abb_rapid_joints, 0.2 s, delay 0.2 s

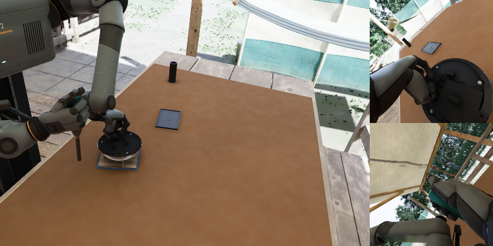R joints 6 58 -31 122 34 24 111, 517 -105 1084, -1 95 32, 98 -4 17, 0, tips 69 94 78, 24 36 85, 6 25 70, -12 22 63. L joints 110 18 -126 83 -73 81 -17, 470 65 823, 5 7 -100, 0 -100 -7, 3, tips 17 -33 108, 25 -60 109, 6 -44 75, -13 -41 66. Torso joints 617. Base. Camera 1046 -617 1478, -35 76 -55, 87 48 10
T_ROB_R: MoveAbsJ [5.6,57.9,-31.1,122.2,34.4,23.5,110.9], vmax, fine, tool0;
T_ROB_R: g_MoveTo 0.0;
T_ROB_R: Set_thumb [68.7,94.1,78.1];
T_ROB_R: Set_index [23.5,35.8,84.6];
T_ROB_R: Set_middle [5.6,25.3,70.4];
T_ROB_R: Set_ring [-11.6,22.1,62.6];
T_ROB_L: MoveAbsJ [109.9,17.5,-126.4,83.2,-72.9,80.8,-16.8], vmax, fine, tool0;
T_ROB_L: g_MoveTo 2.7;
T_ROB_L: Set_thumb [17.3,-32.7,107.5];
T_ROB_L: Set_index [25.1,-60.0,108.9];
T_ROB_L: Set_middle [5.6,-43.6,74.9];
T_ROB_L: Set_ring [-13.2,-40.8,66.3];
Set_torso [616.7];
Set_base [0.0,0.0,0.0];

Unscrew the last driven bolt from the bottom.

T_ROB_R: MoveAbsJ [5.6,58.2,-31.0,122.4,34.4,23.3,110.9], vmax, fine, tool0;
T_ROB_R: Set_thumb [66.1,95.3,78.8];
T_ROB_R: Set_index [23.6,34.4,78.8];
T_ROB_R: Set_middle [5.6,26.4,65.0];
T_ROB_R: Set_ring [-11.6,24.3,57.1];
T_ROB_L: MoveAbsJ [109.9,17.6,-126.4,83.3,-72.9,80.8,-16.7], vmax, fine, tool0;
T_ROB_L: g_MoveTo 0.0;
T_ROB_L: Set_thumb [17.3,-39.0,107.6];
T_ROB_L: Set_index [24.8,-51.5,109.0];
T_ROB_L: Set_middle [5.6,-43.7,75.0];
T_ROB_L: Set_ring [-13.2,-40.8,66.4];
